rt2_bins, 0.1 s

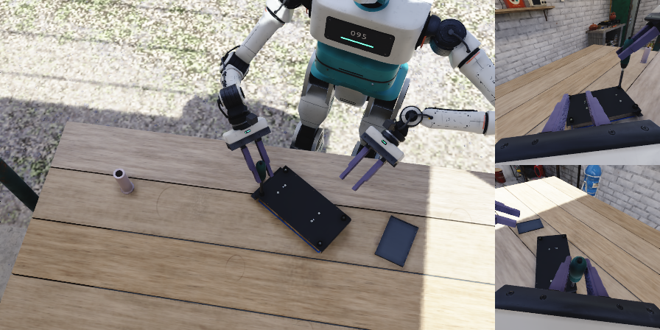R 578 -120 227, 45 57 -69, 78 -62 0, 31. L 488 122 215, 82 -38 -42, -42 -91 0, 40. Base. Camera 1207 166 1661, -40 -22 -89, -41 91 -4

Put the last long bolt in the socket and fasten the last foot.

0 128 128 127 128 128 128 214 128 128 128 128 128 128 175 128 128 128
